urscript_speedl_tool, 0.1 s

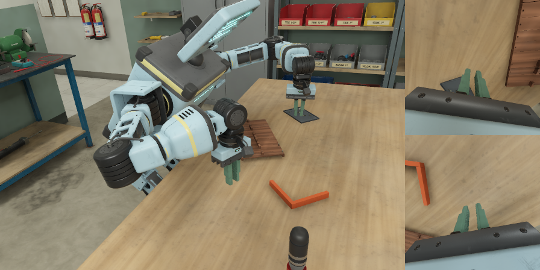R 46 567 785, 0 100 0, -78 0 -63, 17. L 362 595 1263, -1 100 6, -97 -2 24, 12. Base. Camera 674, -3 47 88, 100 7 0

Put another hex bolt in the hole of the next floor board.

speedl(in_tool([0.000, 0.000, 0.000, 0.00, 0.00, 0.00]), a=5) # right
rq_move(216) # right
speedl(in_tool([-0.141, -0.107, 0.036, -0.27, -0.81, -1.37]), a=5) # left
rq_move(227) # left
set_base([0.000, 0.000, 0.00])
